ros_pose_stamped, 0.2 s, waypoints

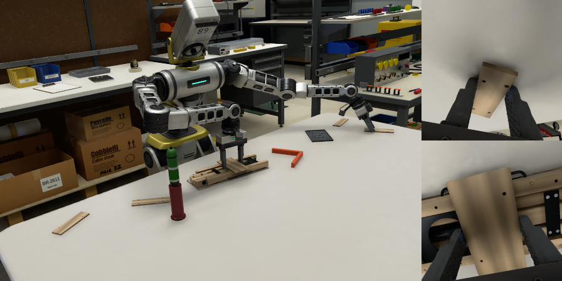R 358 -55 806, -1 0 -100, -16 -99 0, 64. L 491 712 775, 44 26 -86, -51 86 0, 35. Base. Camera 1396 -961 1398, -74 58 -34, 63 77 -7
right_pose: {position: {x: 0.3580, y: -0.0550, z: 0.8057}, orientation: {x: 0.997, y: -0.080, z: -0.003, w: 0.001}}
right_gripper: {position: 0.0642}
left_pose: {position: {x: 0.4909, y: 0.7118, z: 0.7754}, orientation: {x: -0.258, y: 0.930, z: 0.069, w: 0.254}}
left_gripper: {position: 0.0347}
base: {forward: 0.0000, left: 0.0000, turn_left: 0.000}

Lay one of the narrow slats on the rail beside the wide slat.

right_pose: {position: {x: 0.3580, y: -0.0549, z: 0.8017}, orientation: {x: 0.997, y: -0.080, z: -0.003, w: 0.000}}
right_gripper: {position: 0.0792}
left_pose: {position: {x: 0.4914, y: 0.7114, z: 0.7735}, orientation: {x: -0.258, y: 0.930, z: 0.068, w: 0.253}}
left_gripper: {position: 0.0000}
base: {forward: -0.0002, left: 0.0000, turn_left: 0.000}
